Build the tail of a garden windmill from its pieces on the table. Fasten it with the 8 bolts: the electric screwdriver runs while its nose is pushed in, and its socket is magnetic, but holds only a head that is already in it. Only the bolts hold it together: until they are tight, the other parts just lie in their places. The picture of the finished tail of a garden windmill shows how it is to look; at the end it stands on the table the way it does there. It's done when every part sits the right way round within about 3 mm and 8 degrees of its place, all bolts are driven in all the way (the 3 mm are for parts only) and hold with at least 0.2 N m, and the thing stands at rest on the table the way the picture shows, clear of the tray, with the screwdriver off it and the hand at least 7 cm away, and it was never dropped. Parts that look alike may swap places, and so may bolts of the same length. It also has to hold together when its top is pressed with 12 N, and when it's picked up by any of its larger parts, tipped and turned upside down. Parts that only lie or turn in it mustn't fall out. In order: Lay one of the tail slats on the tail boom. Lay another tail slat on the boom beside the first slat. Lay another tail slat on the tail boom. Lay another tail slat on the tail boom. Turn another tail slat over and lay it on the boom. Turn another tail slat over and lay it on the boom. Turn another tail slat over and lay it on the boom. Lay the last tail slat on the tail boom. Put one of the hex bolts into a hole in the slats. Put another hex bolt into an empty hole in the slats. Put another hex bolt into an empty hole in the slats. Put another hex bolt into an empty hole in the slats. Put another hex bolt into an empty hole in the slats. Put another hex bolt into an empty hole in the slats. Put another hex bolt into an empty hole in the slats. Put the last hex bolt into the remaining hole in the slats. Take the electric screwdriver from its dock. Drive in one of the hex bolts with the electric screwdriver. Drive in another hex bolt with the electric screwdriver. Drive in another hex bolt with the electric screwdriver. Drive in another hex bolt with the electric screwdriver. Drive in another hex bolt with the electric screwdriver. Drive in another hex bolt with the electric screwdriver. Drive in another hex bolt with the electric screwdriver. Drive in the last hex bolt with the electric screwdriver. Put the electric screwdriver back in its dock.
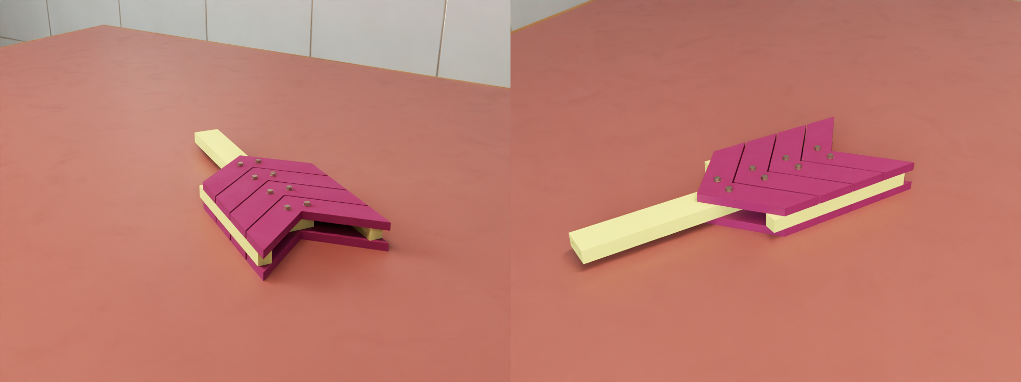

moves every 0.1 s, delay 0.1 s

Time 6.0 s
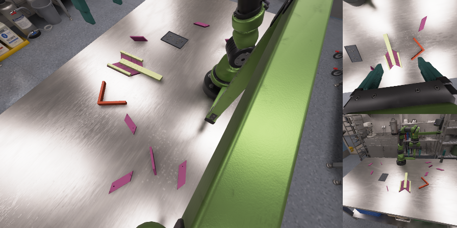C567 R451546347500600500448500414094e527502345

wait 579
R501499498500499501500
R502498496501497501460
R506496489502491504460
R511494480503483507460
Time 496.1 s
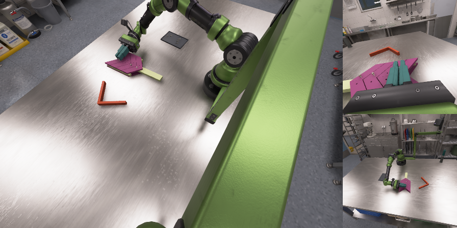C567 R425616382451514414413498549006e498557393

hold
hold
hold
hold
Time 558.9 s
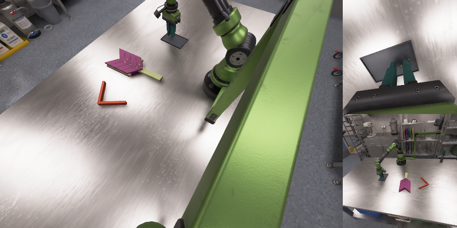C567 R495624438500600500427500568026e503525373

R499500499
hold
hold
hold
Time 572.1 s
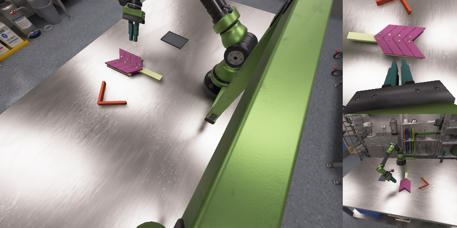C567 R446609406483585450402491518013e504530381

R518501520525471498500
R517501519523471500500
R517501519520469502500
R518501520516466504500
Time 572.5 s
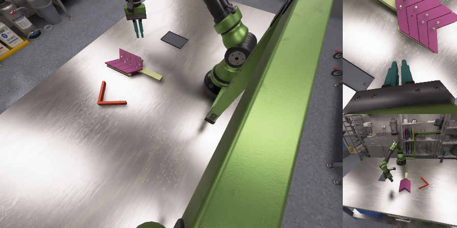C567 R454609415501598481404496474013e504525374

R519501520511464504500
R521501519506462502500
R521501517503462501500
R521501516501462500500
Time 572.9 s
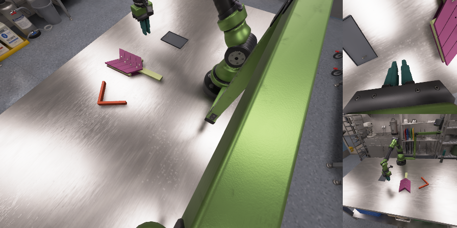C567 R462610423501600499431500428013e510518373

R521503516500462500500
R523504517500460500500
R523504517500459500500
R523504516500459500500
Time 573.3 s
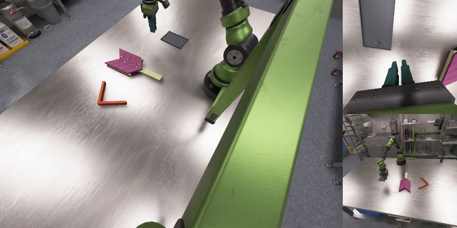C567 R471611431500600500481500402013e517517379

R523506514500461500500
R522507514500462500500
R522509514500461499500
R523511514500461499500
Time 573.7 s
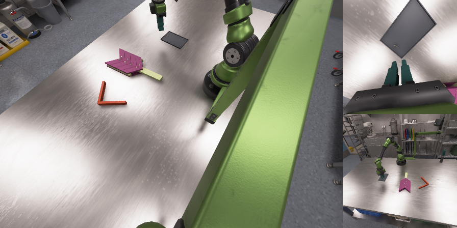C567 R481613437500600500538500408013e524516385

R521514512500465500500
R517516510500472501500
R511516506500481500500
R506514503501490500500
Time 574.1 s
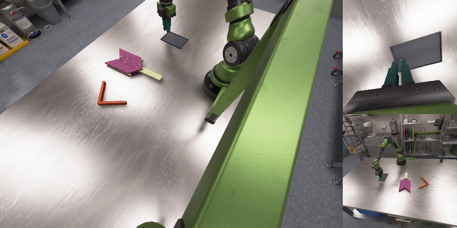C567 R489619443500600500578500438013e529518391

R502510501501496500500
R500506500
hold
R500501500
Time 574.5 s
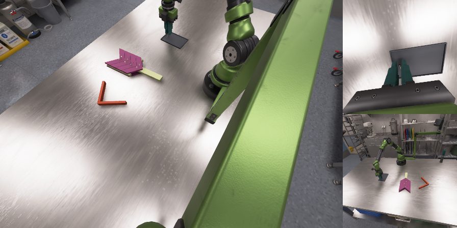C567 R491623443500600501584500446013e529520393

hold
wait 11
R500501500
R500502500
R500506501
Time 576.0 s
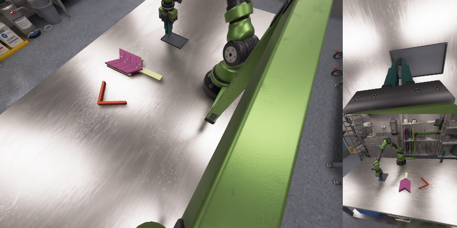C567 R491624443500600501584500446013e529520394

R499509501
R499508501
R500505500500500500495
R500503500
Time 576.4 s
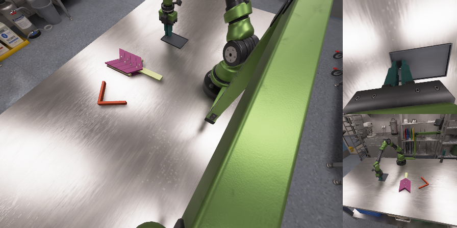C567 R491627444500600501584500446013e529521395

R500501500500500500495
R500501500
R500501500500500500497
hold
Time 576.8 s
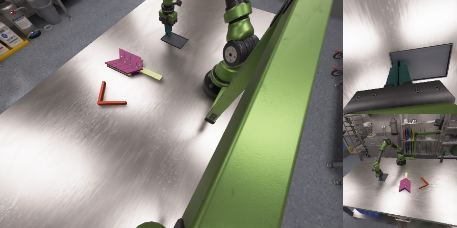C567 R491627444500600501584500446007e528522395

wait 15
R500499500
R500495499
R499489498500502500500
R497484497500506500500
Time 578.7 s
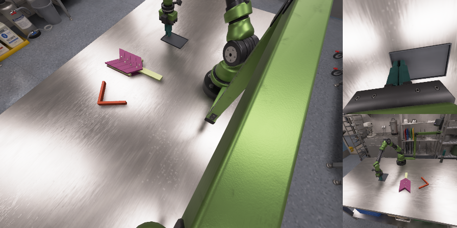C567 R491626443500600501584500445006e529521395

R493480494500515500500
R489480490500524500500
R485483486500532500500
R483487484499537500500
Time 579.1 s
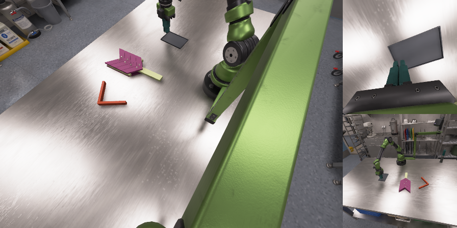C567 R487618440500600501567501425006e528517390

R483489483499539500500
R483491483500538500500
R483492482500539500500
R483493481500540500500
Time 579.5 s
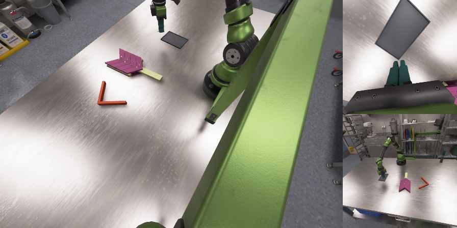C567 R480613433500600500516500401006e523515383

R484494481500539500500
R484495482500538500500
R484496481499539500500
R484496480499541500500
